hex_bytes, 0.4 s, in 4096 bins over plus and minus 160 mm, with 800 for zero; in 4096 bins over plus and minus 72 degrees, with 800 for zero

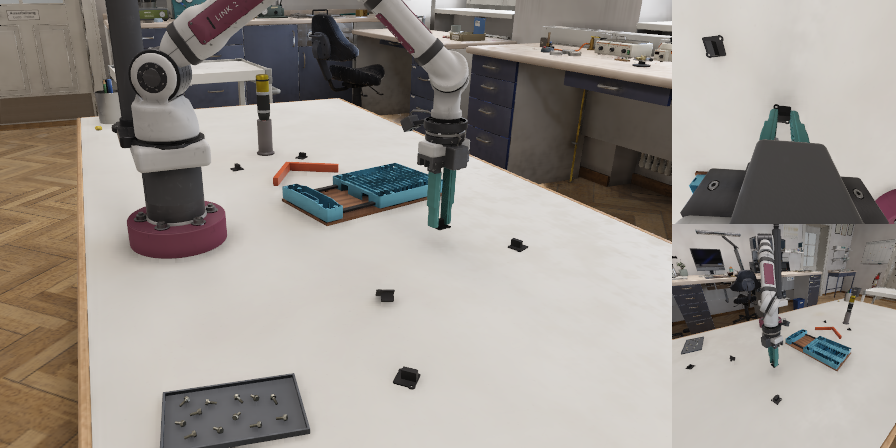R 178 375 944, 0 100 0, -84 0 -54, 17. Camera 1186, 0 38 93, 100 0 0

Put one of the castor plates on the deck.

5DE78178C80980343BD24
